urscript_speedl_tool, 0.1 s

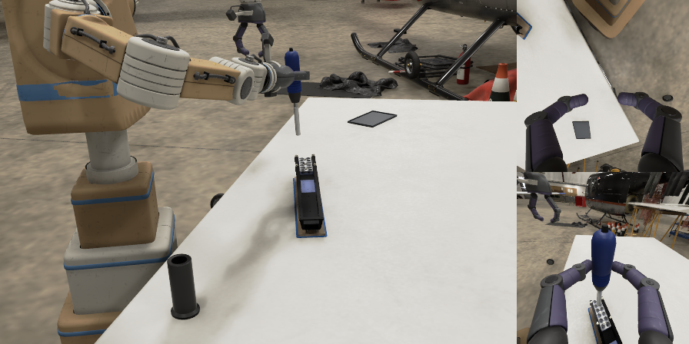R 60 277 1274, 43 18 89, 90 -5 -43, 25, tips 0 -22 146, 0 19 145. L -29 296 1627, 0 100 0, -73 0 68, 40, tips 0 28 130, 0 -28 131. Base. Camera 558, -2 37 93, 100 6 0

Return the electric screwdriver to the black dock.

speedl(in_tool([0.000, 0.000, 0.000, 0.00, 0.00, 0.00]), a=5) # right
rq_move(235) # right
set_thumb([0.000, 0.000, 0.000]) # right
set_index([0.000, 0.000, 0.000]) # right
speedl(in_tool([0.000, 0.000, 0.000, 0.00, 0.00, 0.00]), a=5) # left
rq_move(174) # left
set_thumb([0.000, 0.000, 0.000]) # left
set_index([0.000, 0.000, 0.000]) # left
set_base([-0.095, -0.151, -0.17])
